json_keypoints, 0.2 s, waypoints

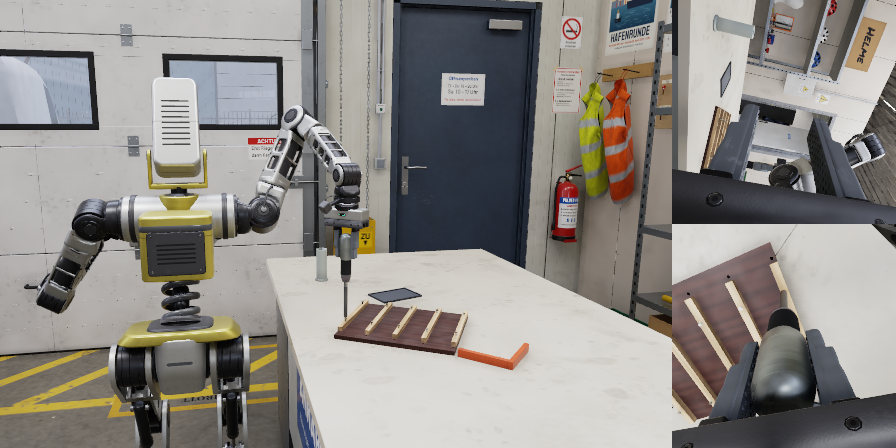R -89 -432 974, 0 0 -100, 65 76 0, 35. L 400 72 971, 0 -100 0, 0 0 100, 40. Base. Camera -1454 -124 1301, 96 -20 -17, -20 -98 0
{"right": {"points": [-88.9, -432.7, 1093.6, -106.9, -453.2, 973.5, -71.3, -411.1, 973.6]}, "left": {"points": [399.9, 192.4, 971.1, 399.6, 72.4, 1001.1, 399.5, 72.4, 941.1]}, "base": [0.0, 0.0, 0.000]}

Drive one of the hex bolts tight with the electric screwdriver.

{"right": {"points": [-89.0, -432.6, 1092.6, -103.7, -449.4, 972.5, -74.5, -414.9, 972.6]}, "left": {"points": [399.8, 192.7, 971.3, 399.5, 72.7, 1001.3, 399.4, 72.7, 941.3]}}
